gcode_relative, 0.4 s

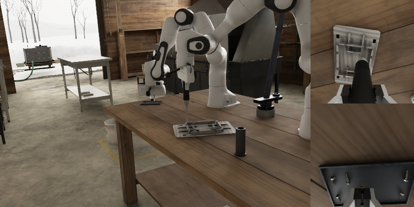R 383 -701 32, 0 0 -100, 74 -67 0, 2. L 485 -76 230, 3 0 -100, -30 -95 -1, 32. Camera 1281 1202 523, -42 -87 -24, -89 45 -6

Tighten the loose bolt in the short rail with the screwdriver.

T1 G91 G1 X-0.2 Y0.0 Z20.4 A0.0 B0.0 C0.0 S0.0
T2 G91 G1 X22.4 Y48.7 Z-1.4 A-0.6 B0.0 C-2.0 S0.3
